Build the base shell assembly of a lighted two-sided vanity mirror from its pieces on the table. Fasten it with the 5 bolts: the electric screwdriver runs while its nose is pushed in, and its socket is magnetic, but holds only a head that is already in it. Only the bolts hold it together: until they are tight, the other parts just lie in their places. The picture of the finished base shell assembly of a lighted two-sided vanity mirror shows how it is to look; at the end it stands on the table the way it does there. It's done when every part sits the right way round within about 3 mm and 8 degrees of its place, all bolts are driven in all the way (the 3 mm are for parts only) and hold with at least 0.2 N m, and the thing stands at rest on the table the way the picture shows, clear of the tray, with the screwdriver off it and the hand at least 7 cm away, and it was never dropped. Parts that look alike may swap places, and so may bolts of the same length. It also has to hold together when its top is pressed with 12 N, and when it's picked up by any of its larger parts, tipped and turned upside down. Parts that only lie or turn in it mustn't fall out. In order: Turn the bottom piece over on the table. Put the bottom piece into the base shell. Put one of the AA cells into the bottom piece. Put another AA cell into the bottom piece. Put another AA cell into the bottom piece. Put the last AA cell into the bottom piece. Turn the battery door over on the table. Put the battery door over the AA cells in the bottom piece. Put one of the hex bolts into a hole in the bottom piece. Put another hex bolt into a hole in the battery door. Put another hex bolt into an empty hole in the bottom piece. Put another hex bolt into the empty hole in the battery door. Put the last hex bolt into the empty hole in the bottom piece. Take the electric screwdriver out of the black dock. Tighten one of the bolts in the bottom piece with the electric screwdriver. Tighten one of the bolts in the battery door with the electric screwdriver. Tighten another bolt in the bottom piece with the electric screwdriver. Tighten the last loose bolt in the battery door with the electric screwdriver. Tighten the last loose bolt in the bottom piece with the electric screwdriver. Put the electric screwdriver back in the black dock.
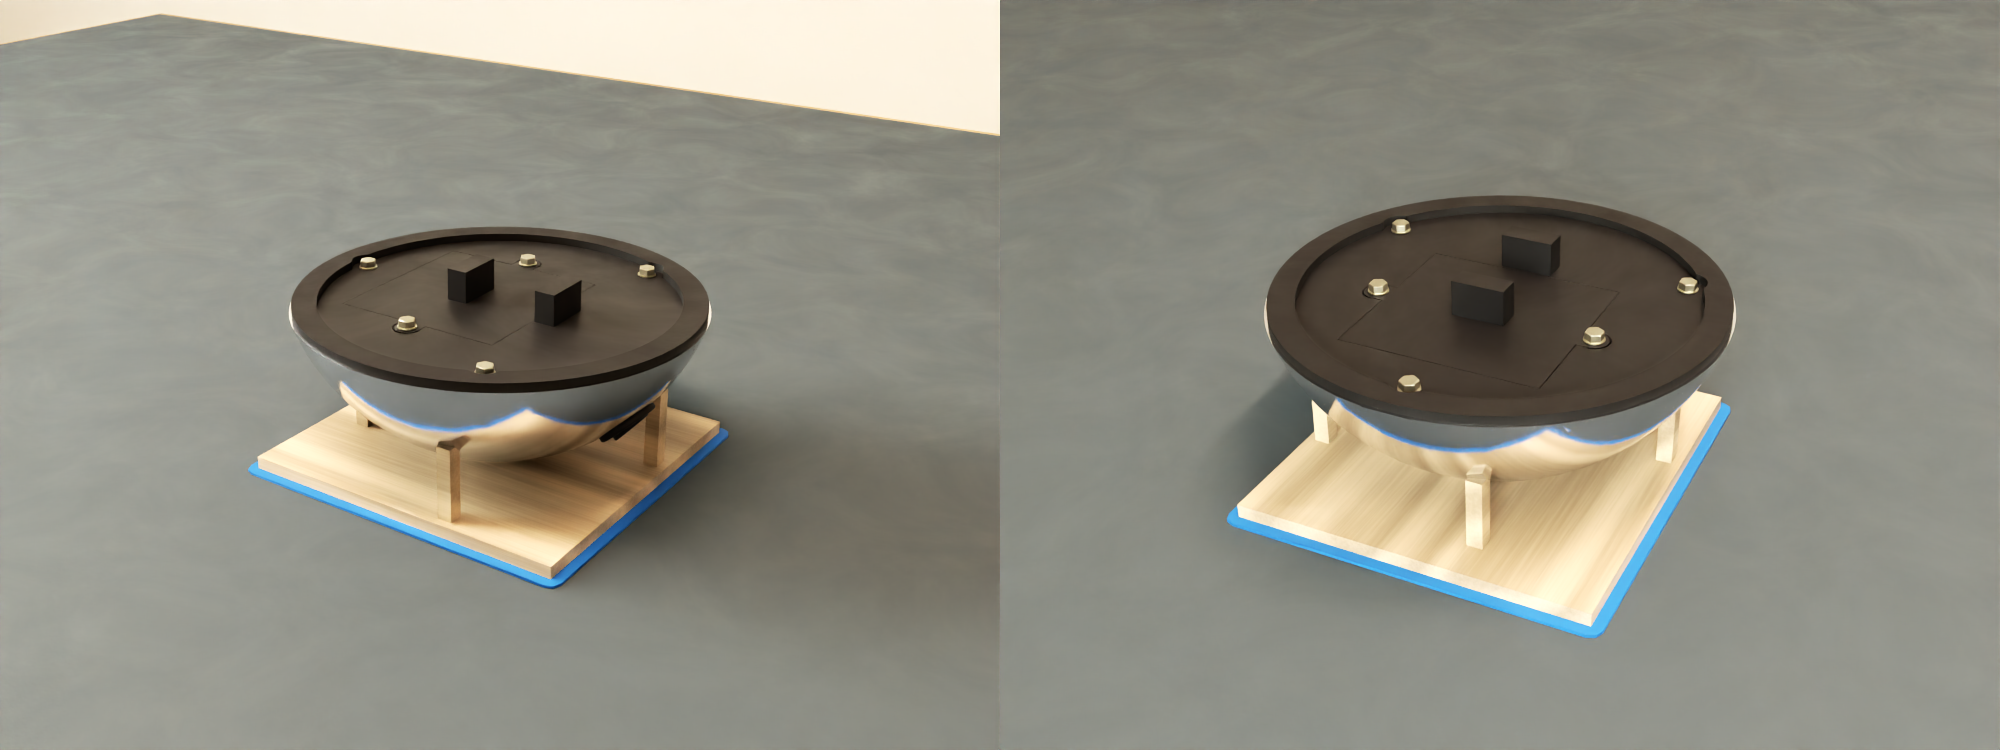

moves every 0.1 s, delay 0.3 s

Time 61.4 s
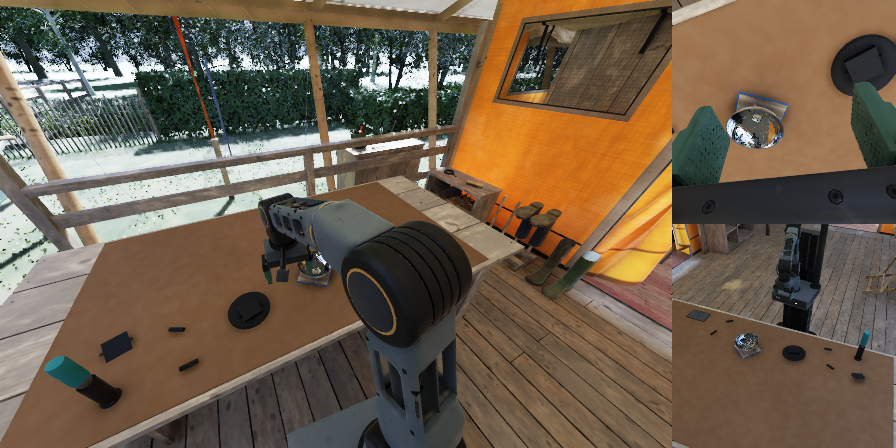C536 R469618353500600500405500468094e517546287 E481536

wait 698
E506504
E527520
E557543
E585564
E595571
E582562
hold
hold
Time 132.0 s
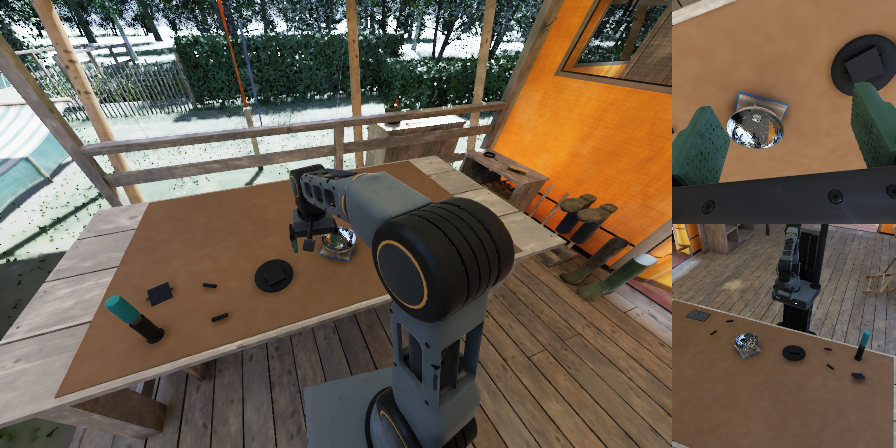C546 R499615359500600500400500490094e531542284 E495546

hold
hold
hold
hold
hold
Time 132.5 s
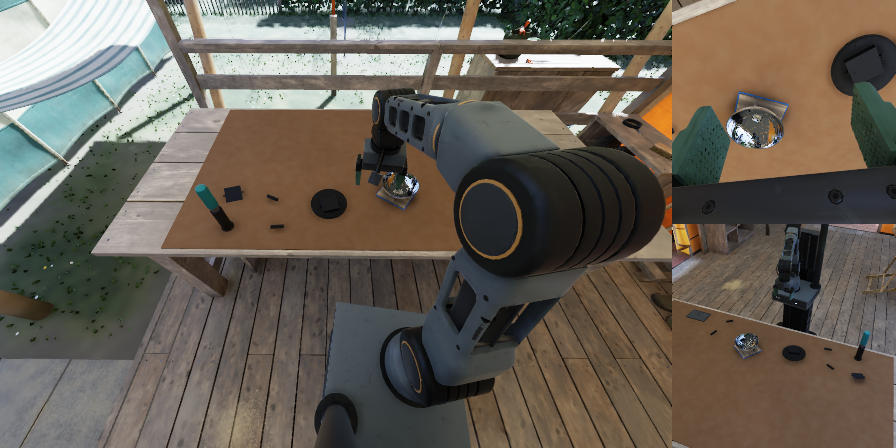C556 R529611358500600500401500513094e542538278 E508556

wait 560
R500501500500501500460
R499505502498504500460
R499511504497508500460
R498519508494513499460
R497526510492518498460
R496534514490524497460
R495539515488529496460
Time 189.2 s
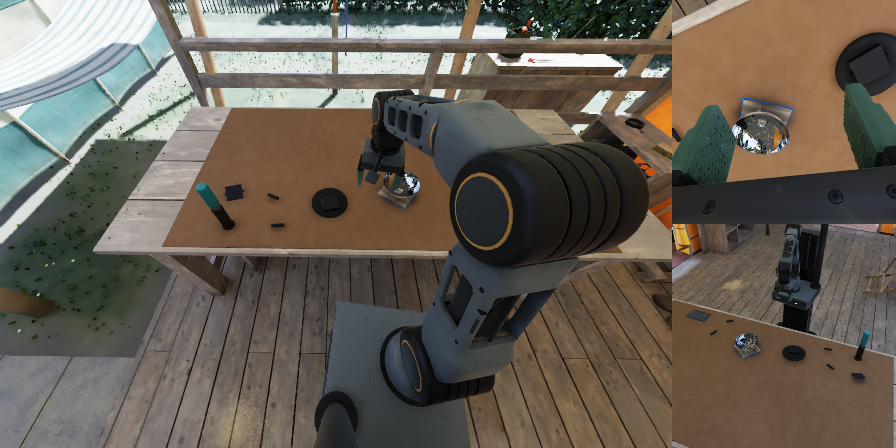C556 R529615360500600495403501524074e542540282 E508556

R495543517487531494467
R496544518487532493500
R496545518487532491500
R496544517487531490500
R496543516487529488500
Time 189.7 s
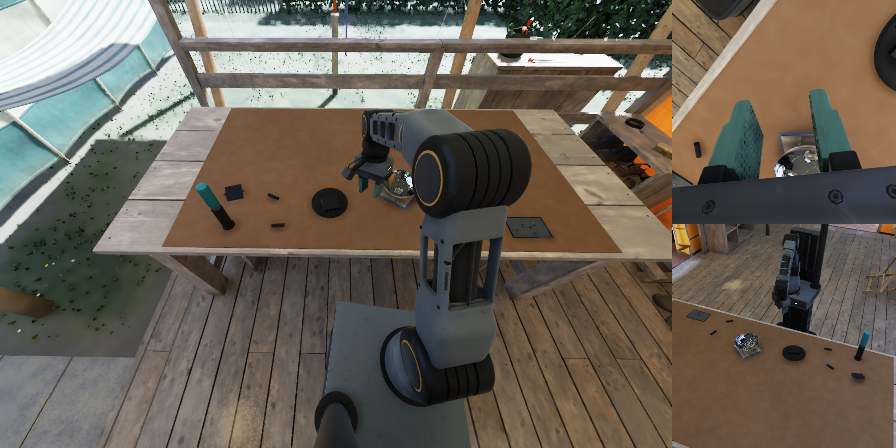C556 R526635368501596473428519566029e538553305 E508556

R496541515488527488500
R496536514489523488500
R497530512491520489500
R498524510493516491500
R498519507495512493500
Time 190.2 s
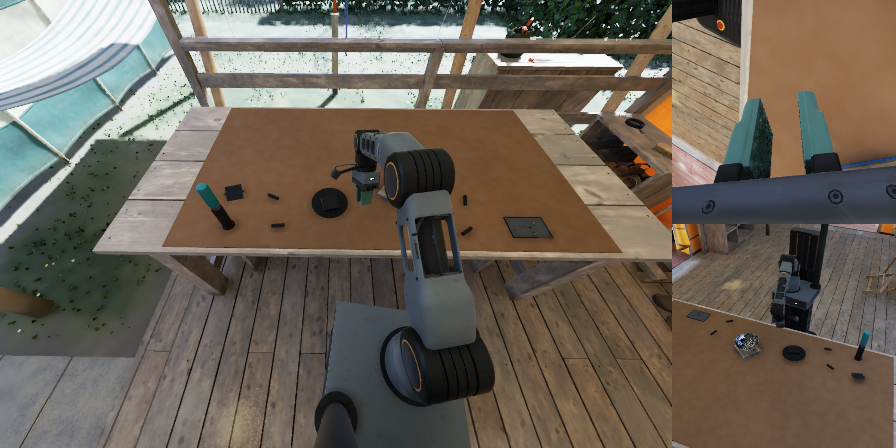C556 R524657376501587451474548584023e535578324 E508556

R498514505496508495500
R499509503497505496500
R500504501499503498500
R500501500
R500500500
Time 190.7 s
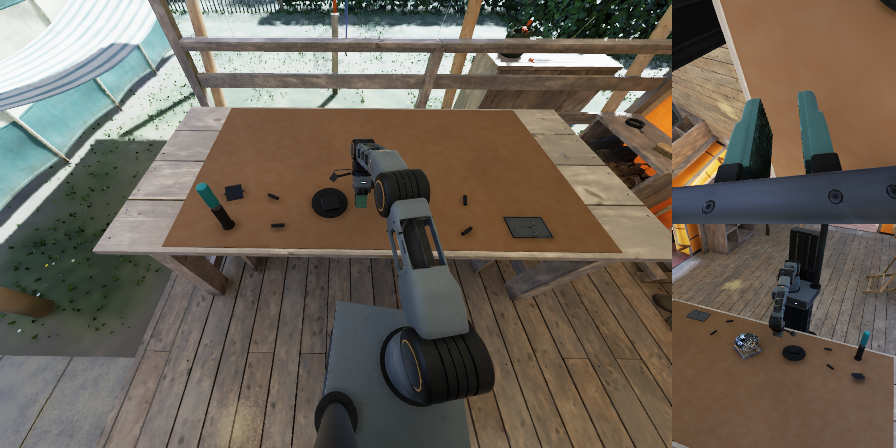C556 R523666379501581442498558581023e534594331 E508556

hold
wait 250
R499500500 B504500503
R495500499500499500500 B514500512
R488501499500497500500 B529501525
R480501498500495500500 B543501537
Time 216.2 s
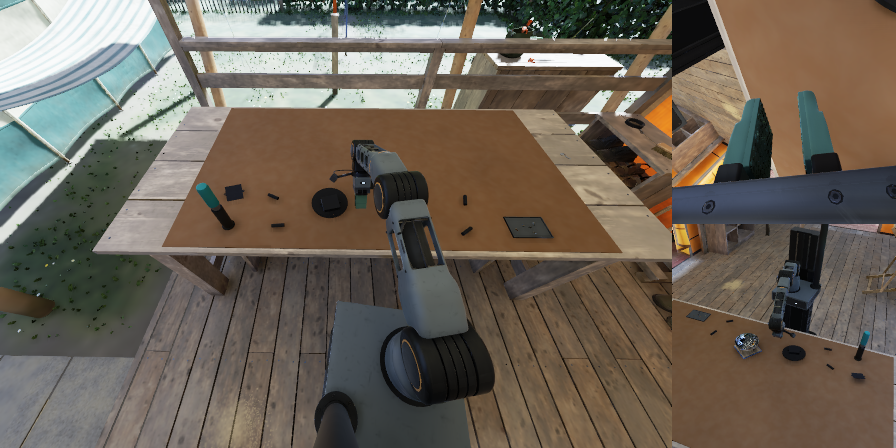C556 R523666380501582442499558582023e534594331 E508556

R476501496500495500500 B553502545
R480500496500496500500 B559503550
R485500497499497500500 B560503551
R492500498 B557503547
R501501500500500500500 B549502539
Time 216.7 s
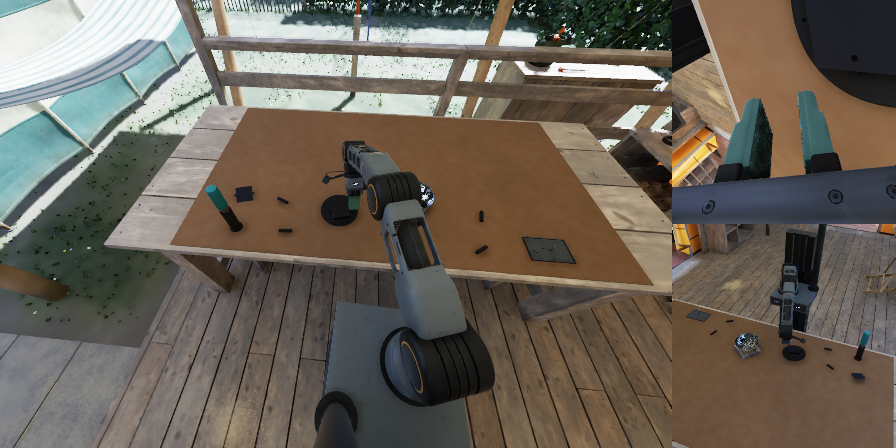C556 R515666378504582443494558582023e527594332 E508556

R509499501501502500500 B537501529
R517499503500503500500 B521500516
R522499504500505500500
R522499503500505500500
R517499503500504500500
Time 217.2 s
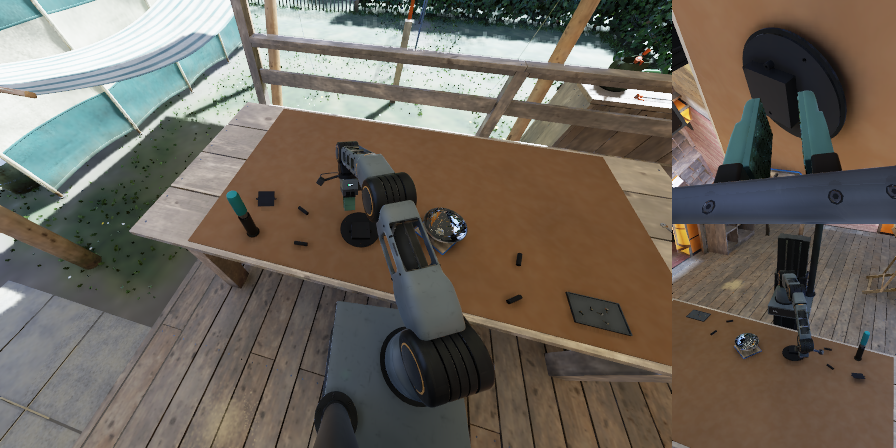C556 R514667378505582442494558581023e530594330 E508556

R510501502500502500500
R504500500
R502499500
hold
R501500500
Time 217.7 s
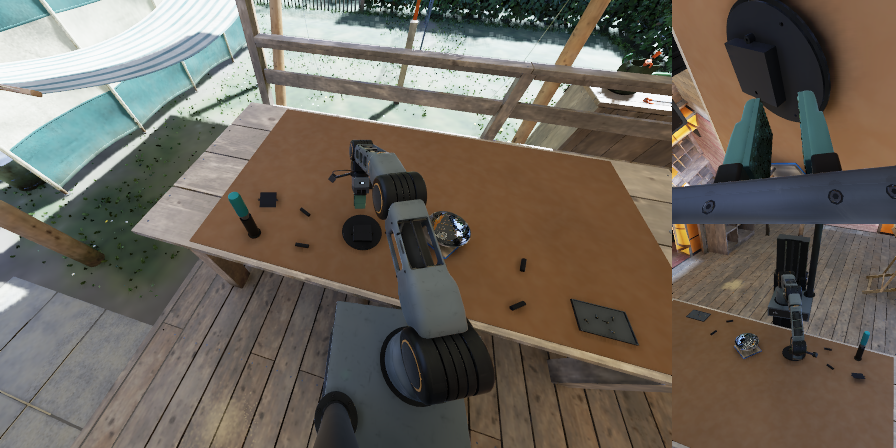C556 R522666380501581442499558581023e534594331 E508556

hold
hold
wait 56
R501504501
R503510503500501500500
R505515504
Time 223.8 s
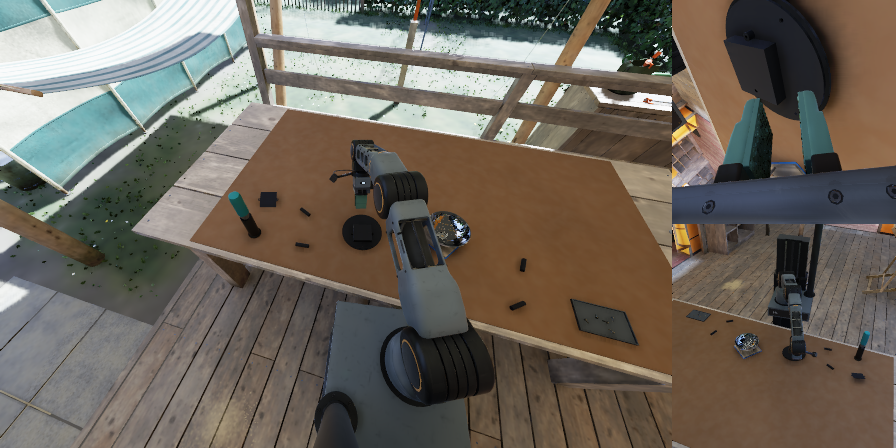C556 R523666380501582442499558582023e534594331 E508556

R505516505500502500500
R504514504
R503511503
R502506502
hold
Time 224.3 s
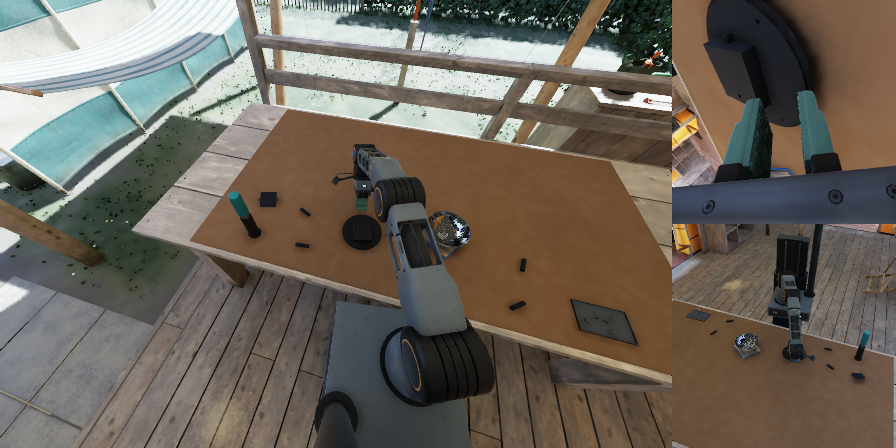C556 R525673382500581442500558581023e536601332 E508556

hold
hold
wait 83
R500502499
R500508497
R500512496
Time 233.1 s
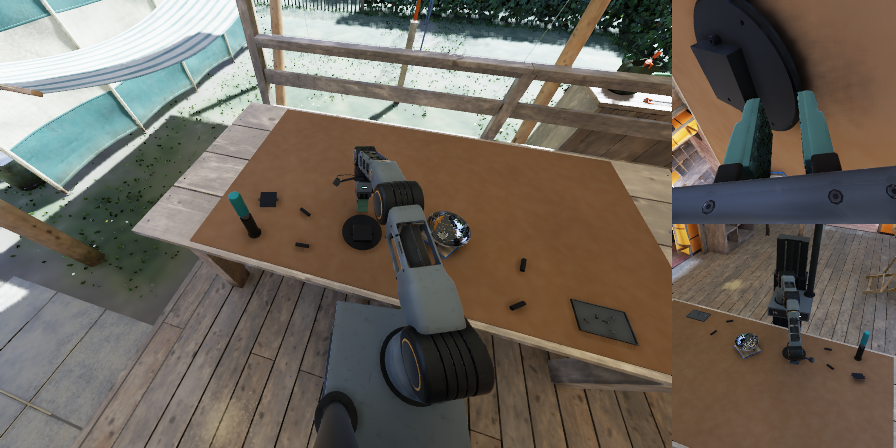C556 R525674382500581442500558581023e536603333 E508556

R499514495
R499512495
R500509494
R500505495
R500502496
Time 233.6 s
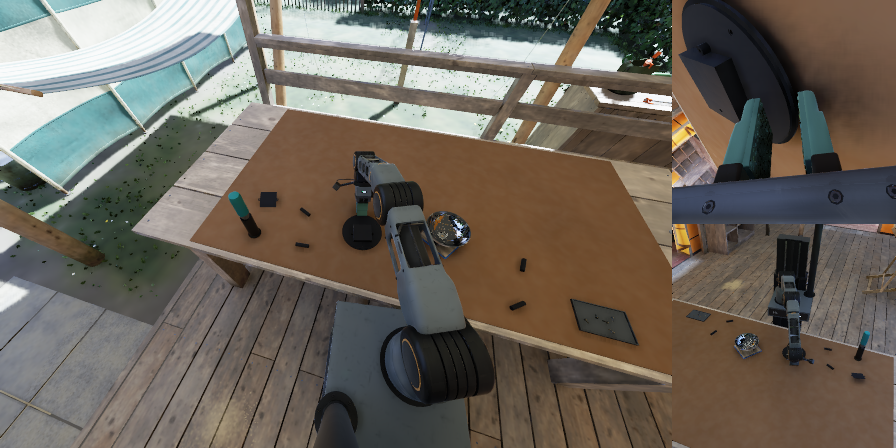C556 R525680380500581442500558581023e535604333 E508556

R500501497
R500500497
R500499497
R500497498
R500493498501500500500
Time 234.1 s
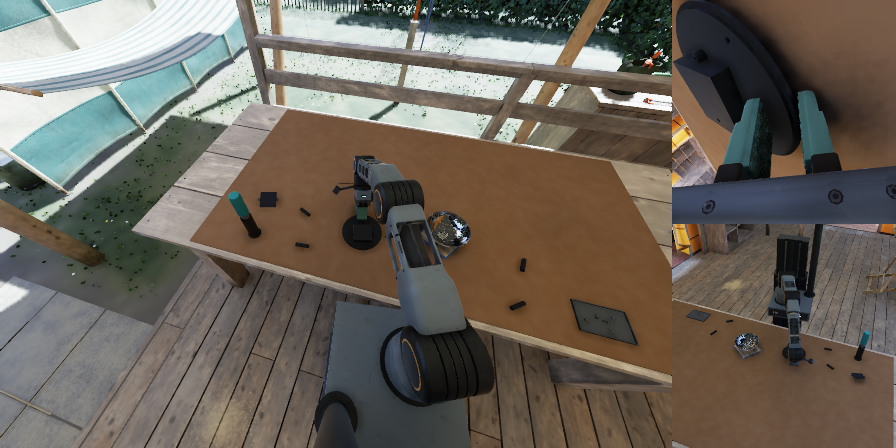C556 R525681378500581442500558581024e535601332 E508556

R500487496503500500500
R500480493505500500500
R500475491506500500500
R500472489507500500500
R500472487509500500500
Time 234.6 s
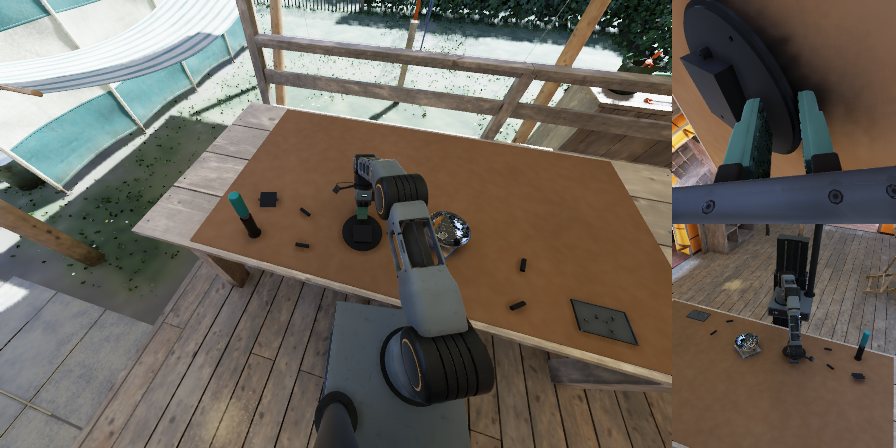C556 R525676376500584445500555584024e535592330 E508556

R501473484509500500500
R500475482510500500500
R500477480510500500500
R500479478510500500500
R500482477511500500488
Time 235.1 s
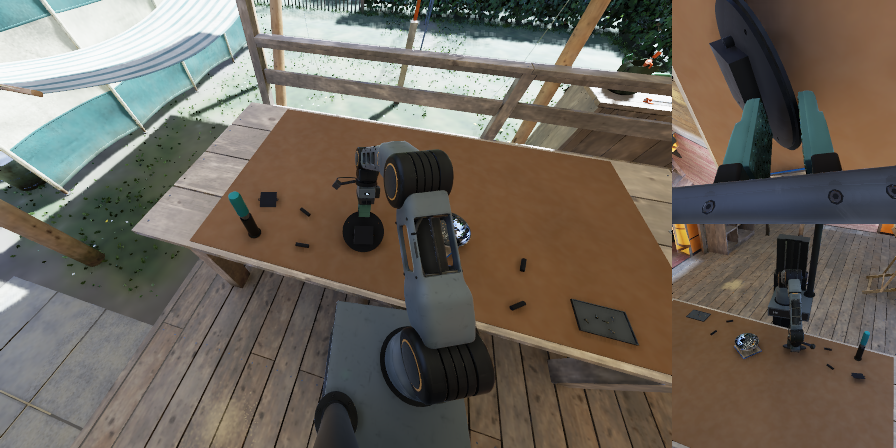C556 R525663369500591459501541591024e536570320 E508556

R500484475512500500500
R500486474512500500500
R500489475512500500500
R500493478511500500500
R500495481509500500500
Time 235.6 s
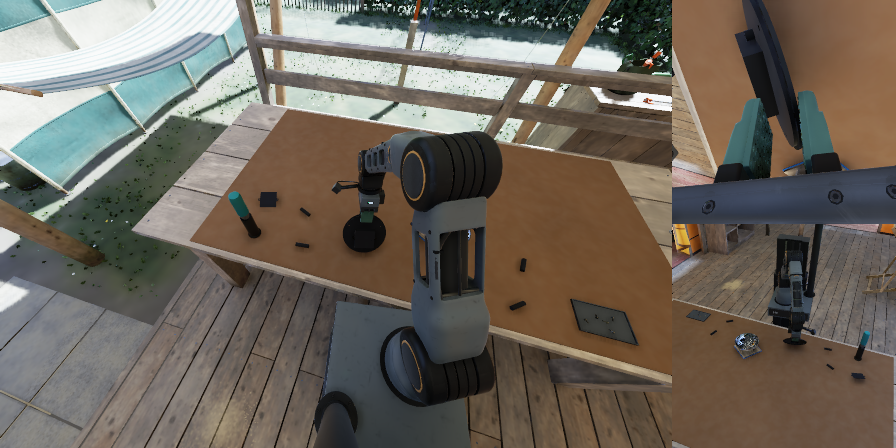C556 R525654356500598479501521598023e537551302 E508556

R500497483507500500500
R500498484507500500500
R500498486506500500500
R500499489504500500500
R500500492
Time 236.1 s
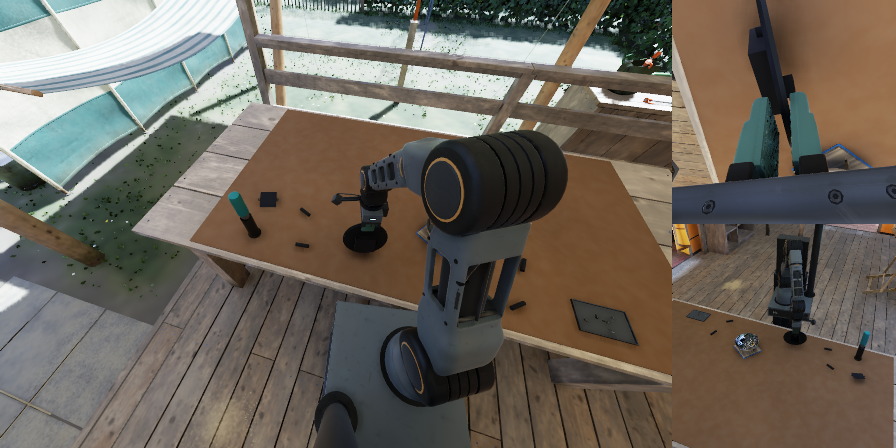C556 R525651346500600496501504600012e539543289 E508556

hold
hold
R500500500500500500488
hold
R500500500
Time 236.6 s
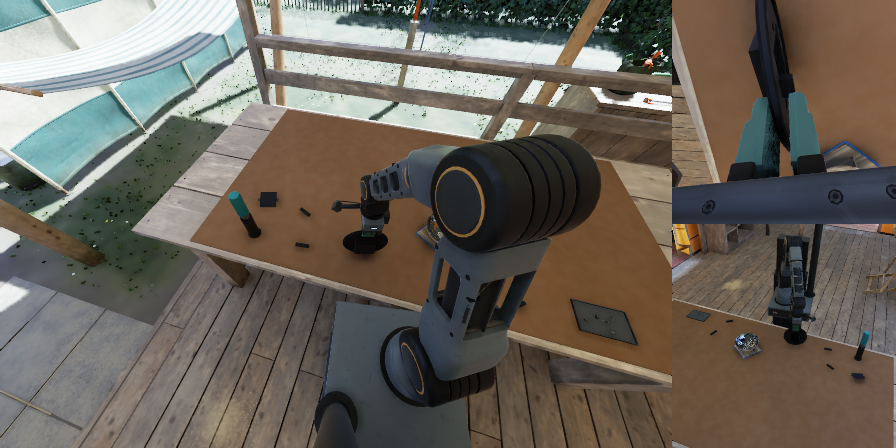C556 R525651342500600499501501600012e539541285 E508556

hold
hold
hold
hold
hold
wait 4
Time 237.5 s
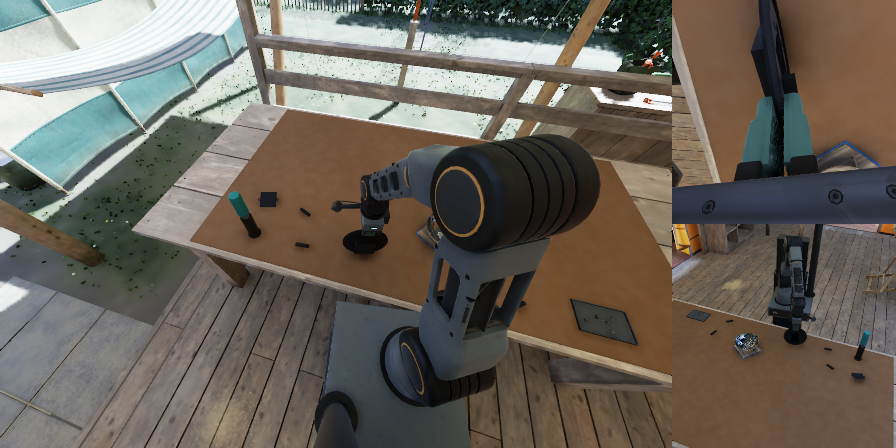C556 R525651342500600499501501600005e539541285 E508556

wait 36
R500497502501499500500
R501492504501496500500
R504490510500488500500
R507492519500478501500
R510496527501469501500
R512497532502463501500
R512498532502462500500
R511498529501465500500
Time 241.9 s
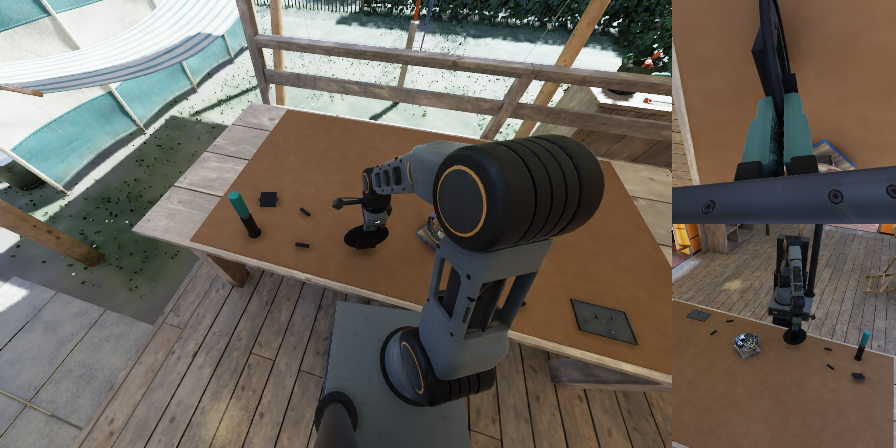C556 R527648348499600500478500598005e540542287 E508556

R509500522502472501500
R509502514503479502500
R508505507504486503500
R507508500504493504500
R507509496505499506500
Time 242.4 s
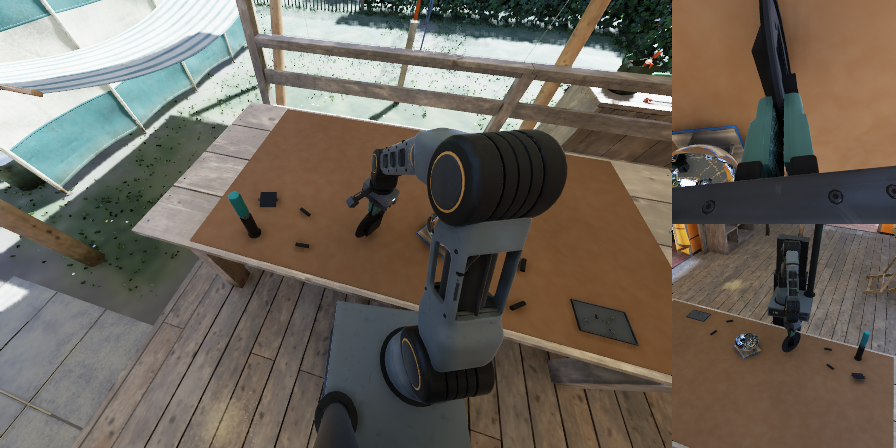C556 R533647362496600502427496569005e542546295 E508556

R508508495505500507500
R510507493506500508500
R512506490508500511500
R514506488510500513517
R516508487510500513500
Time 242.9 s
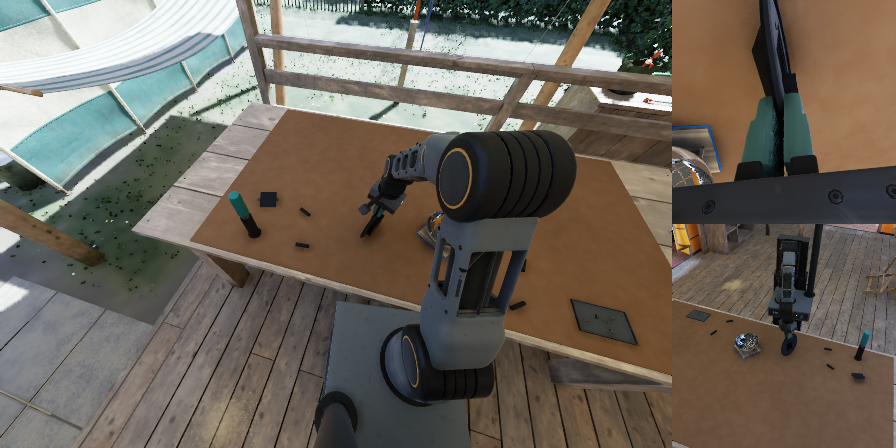C556 R537652362486599509422483561005e546545294 E508556

R516511487509500512500
R517514487509500511500
R518515488509500511500
R518516487509500511500
R517518487508500510500
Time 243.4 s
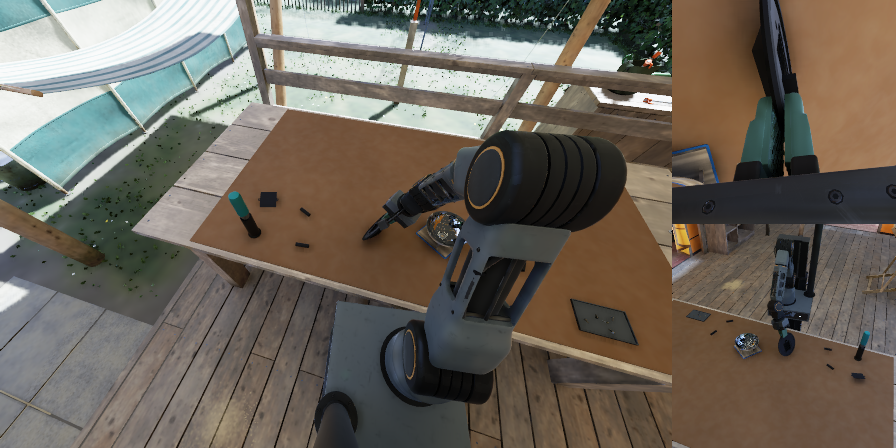C556 R544656356465590526430456556015e553544292 E508556

R515521488507500508500
R513522490506500506500
R512522491505500506500
R510520492505500506500
R509518493504500505500
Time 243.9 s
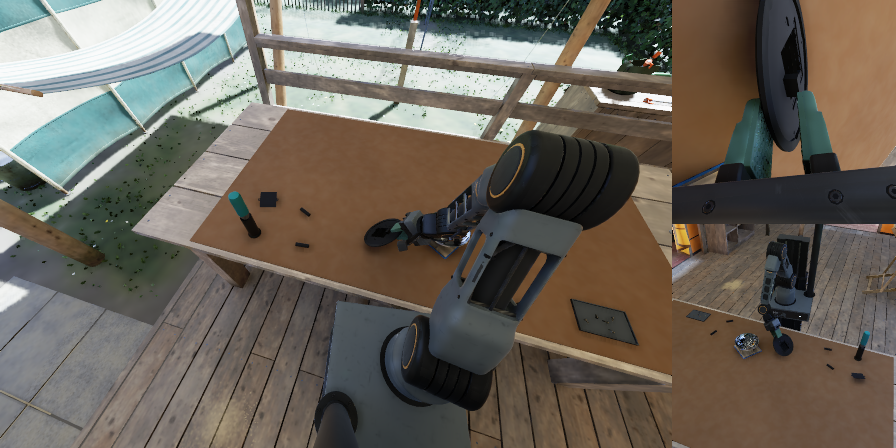C556 R553665350450577539439437548022e565551298 E508556

R507516494
R505514495501500501500
R503513496
R503511498
R502509499
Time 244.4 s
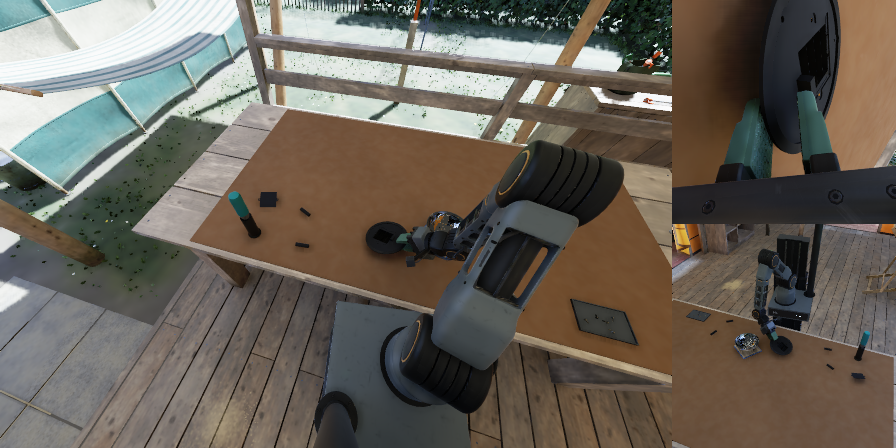C556 R558675346444571544445429544022e574559304 E508556

R501507499
R502505498
R504504497
R507502495
R508501494
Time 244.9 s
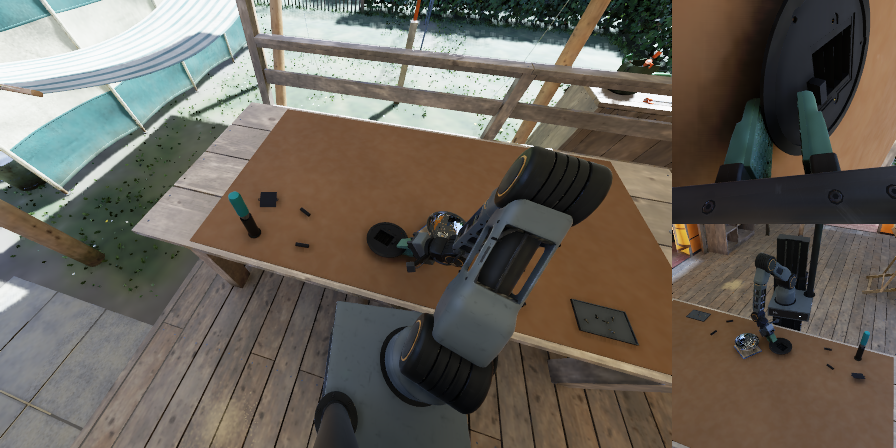C556 R559680345444570544445429544022e577562306 E508556

R508495494
R506487495
R503482498501496498514
R500483500503489495500
R498488502506479492500
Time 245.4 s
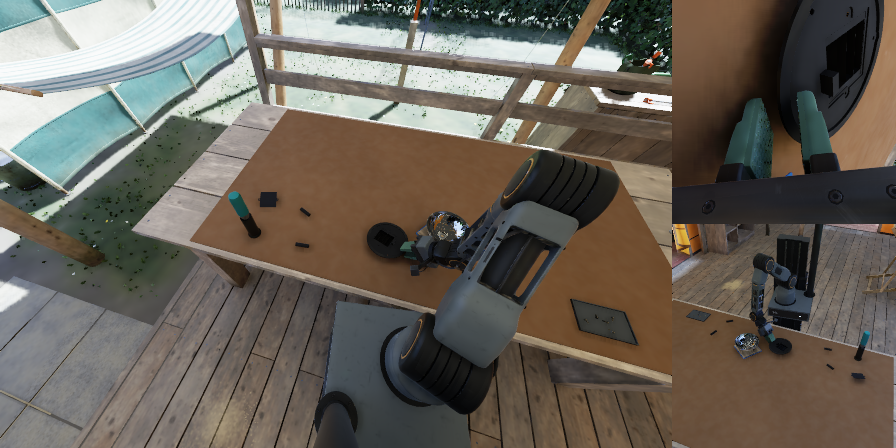C556 R562679342444570544445429544022e579561303 E508556

R497492503508470488500
R497495504510464486500
R495497504511462486500
R496497504512462486500
R496497505512461486500
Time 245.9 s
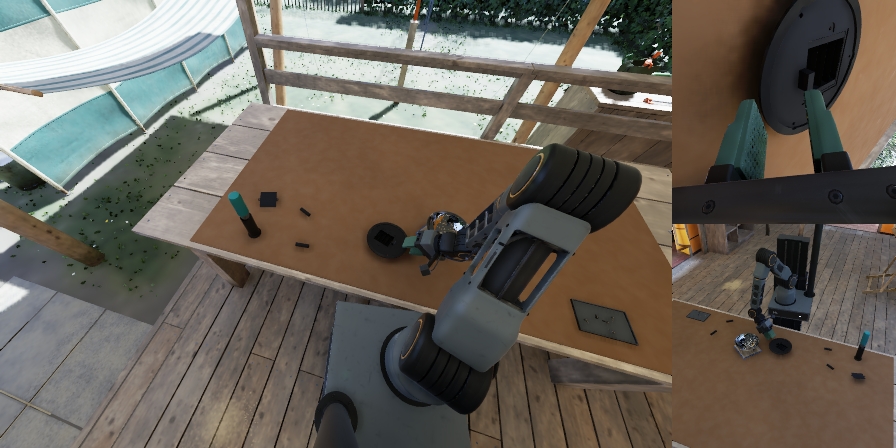C556 R562673343441575531425435515036e574556301 E508556

R497497506512461487500
R497497506512462488500
R497497505512462489500
R497497505511461489500
R498498506511461489500
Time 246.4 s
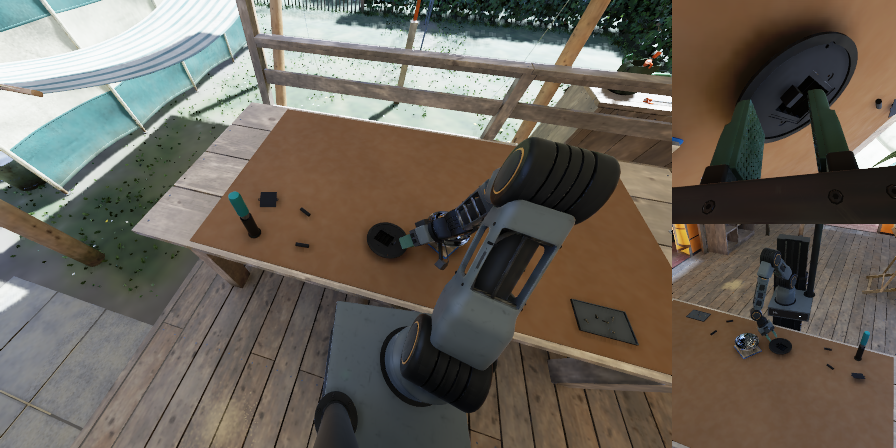C556 R560671345447584509426459447036e568555303 E508556

R498497506511461489500
R498497507511461489500
R498497507510461489500
R498497507509461490500
R498496507509461490500
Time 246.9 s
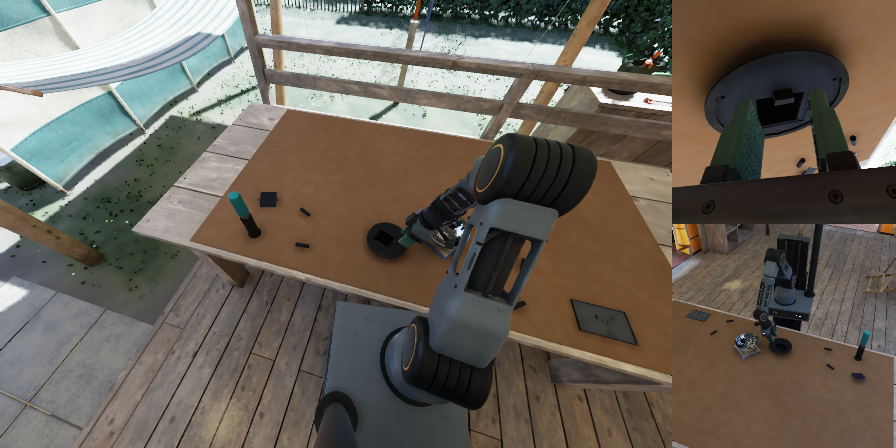C556 R559670348464593495476486404036e561554304 E508556

R498496508509461490500
R498497507508461490500
R498497507507465491500
R498497506506471492500
R499498505504478494500
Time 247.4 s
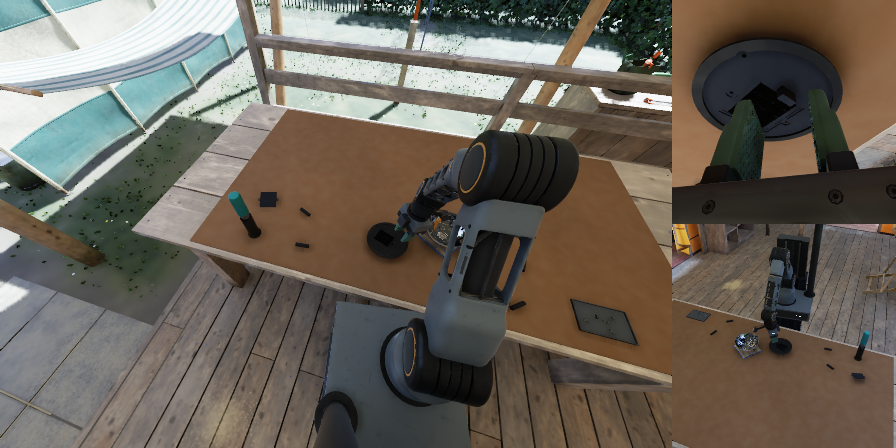C556 R558668352486599494544501410036e554552303 E508556

R499499503503485496500
R500499502502491498500
hold
hold
hold
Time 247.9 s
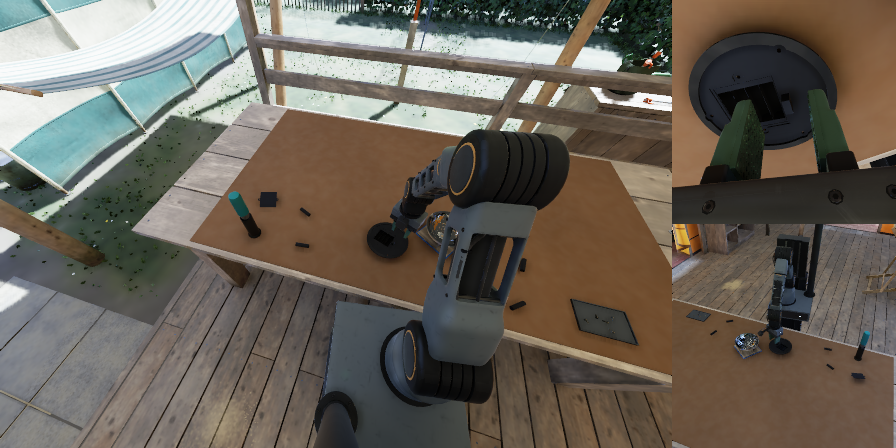C556 R557667354499600499577500437036e551551302 E508556

hold
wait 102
R500501500500500500484
R497505497
R494511493500499500500
R490517489
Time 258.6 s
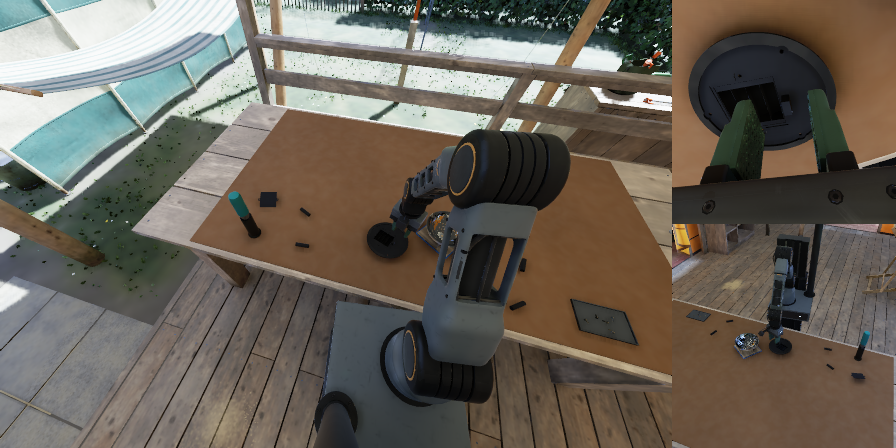C556 R557667355499600500579500438036e551551302 E508556

R488520488500498500500
R490520490
R495517495
R498512498
R500507500
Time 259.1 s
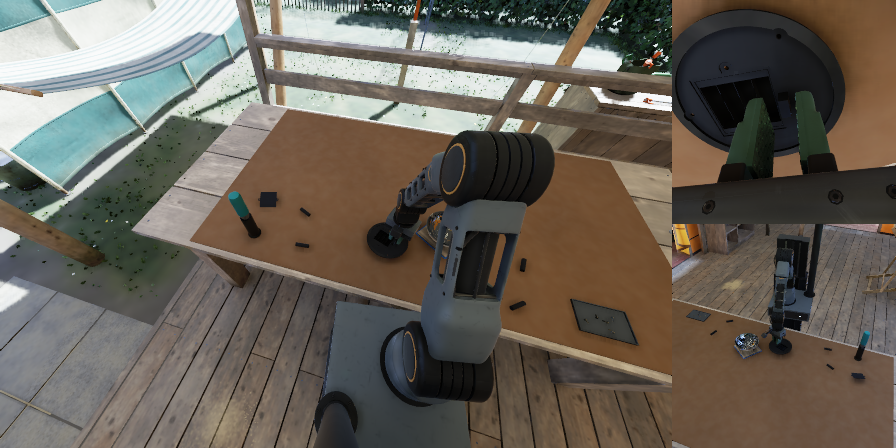C556 R553675350500600500580500440020e550553305 E508556

R500504500
R500503500
R500502500
hold
R500500500500500500480
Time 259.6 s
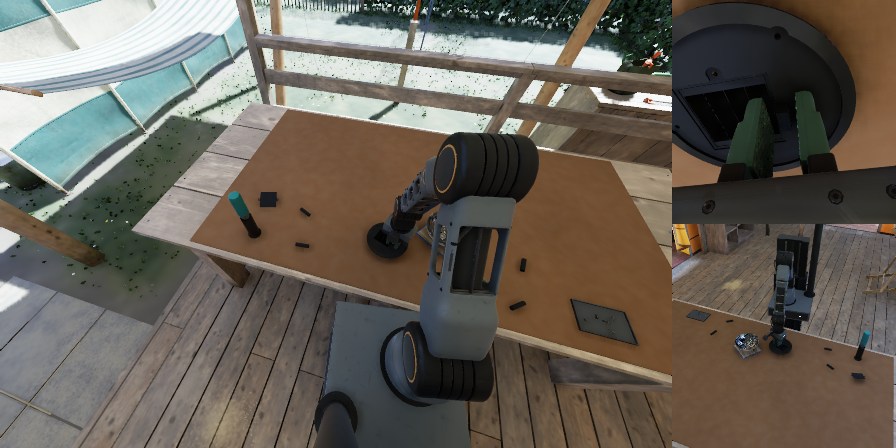C556 R552679349500600500580500440020e549555308 E508556

hold
R500500500
hold
hold
hold
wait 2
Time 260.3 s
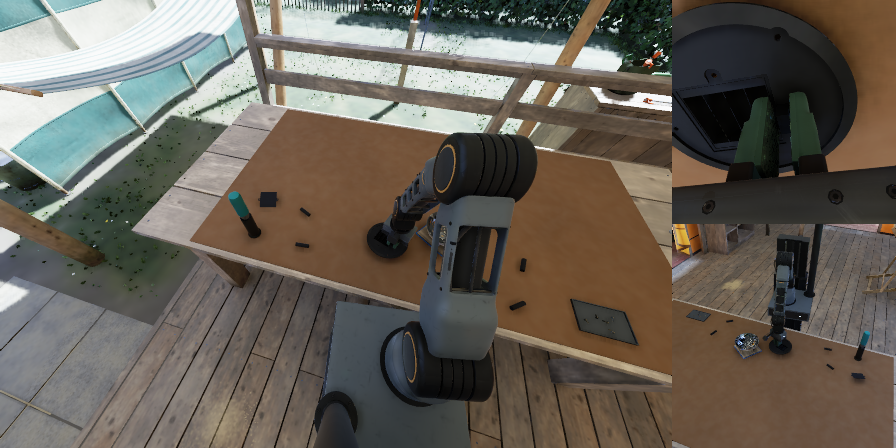C556 R552680349500600500580500440007e549556308 E508556

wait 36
R500496500
R501488500
R504478502
R510467506500501500500
R519462511500503500500
R530464516500505500500
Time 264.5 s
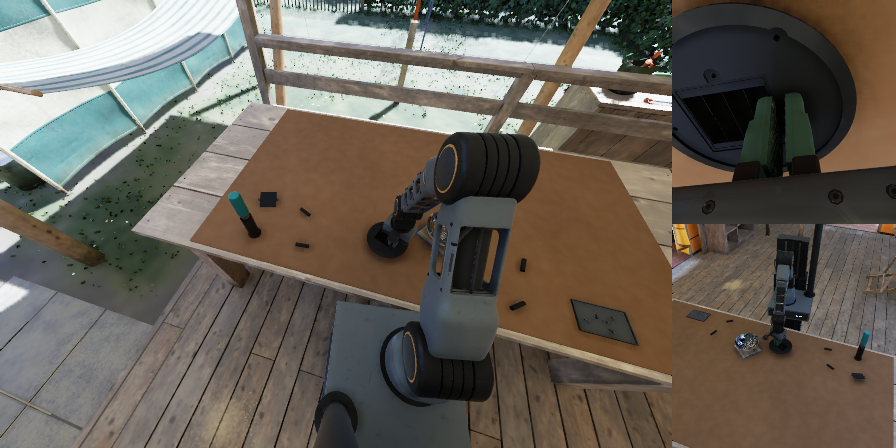C556 R552677349500600500580500440007e550553305 E508556

R538471520500506500500
R542479523500506500500
R544486524500506500500
R546494525500506499500
R547499525500506499500
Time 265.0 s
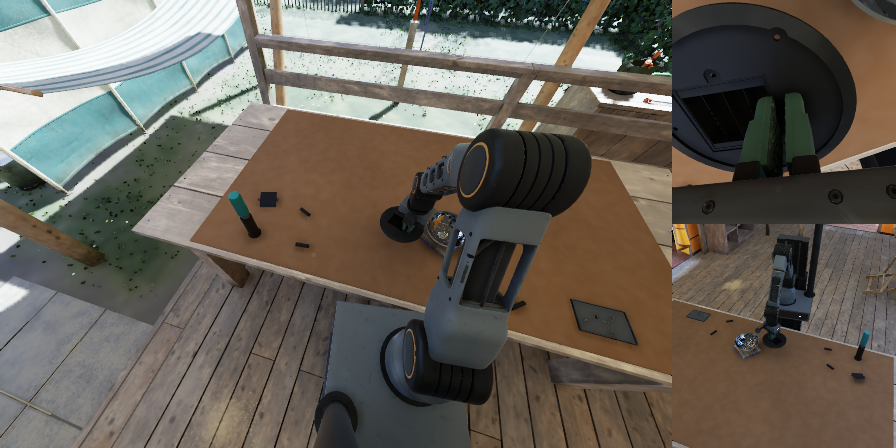C556 R566660357499600500575501434007e556549299 E508556

R548500526500506500500
R548499525500506500500
R546499524500506500500
R540499522501505499500
R533499520501504499500
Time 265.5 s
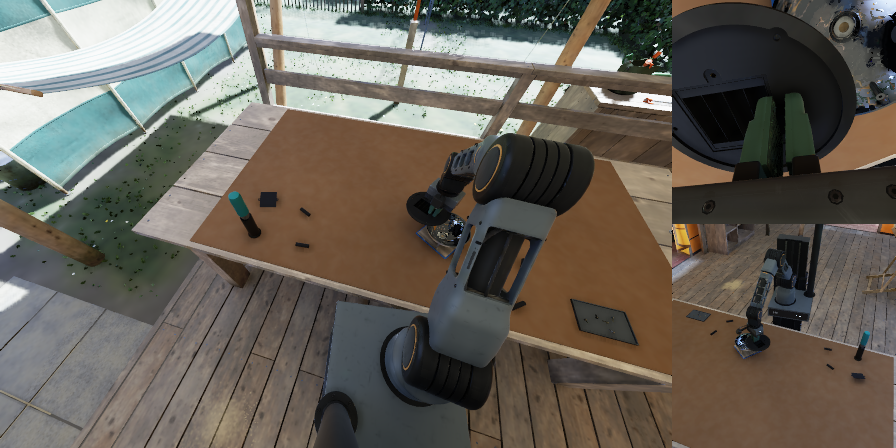C556 R590657370499600499568500426007e567558307 E508556

R525499515501503499500
R517499510500503500500
R510499505
hold
hold
